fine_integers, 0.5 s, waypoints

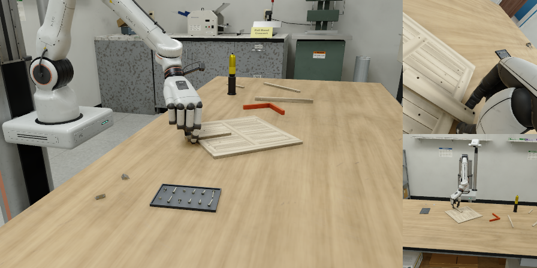R 603 -45 785, 1 -2 -100, 62 -78 2, 12, tips 21 43 176, 21 91 178, 10 62 96, -14 58 85, -30 57 77. Base. Camera 941 -1023 1167, -28 90 -34, 96 29 -1
60346,-4517,78484,29461,10240,85,1245,2118,4280,17613,2138,9122,17779,957,6186,9620,-1401,5825,8549,-3017,5698,7744,0,0,0

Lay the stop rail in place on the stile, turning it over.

60765,-4135,83718,29819,10341,1924,0,2129,4667,17536,2153,8778,17703,939,6177,9669,-1418,5849,8527,-2969,5692,7738,18,17,0
